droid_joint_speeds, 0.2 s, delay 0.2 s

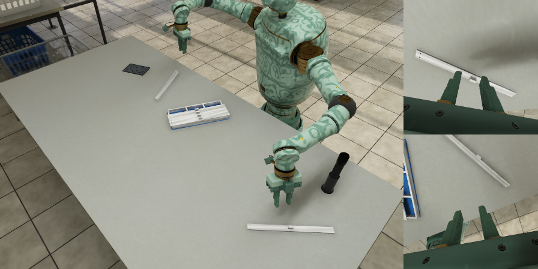R joints 121 46 -98 95 -116 115 -2, 540 -249 226, 0 0 -100, 22 -98 0, 30. L joints 87 82 -83 70 101 -91 -78, 451 695 82, 2 30 -95, -99 11 1, 34. Torso joints 224. Base. Camera 899 1129 965, -23 -68 -70, -95 33 -1

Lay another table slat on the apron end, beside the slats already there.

[0.00, 0.00, 0.00, 0.00, 0.00, 0.00, 0.00, 0.73, -0.21, -0.09, 0.00, -0.47, 0.07, 0.51, -0.91, 0.69, 0.000, 0.000, 0.000, 0.00]
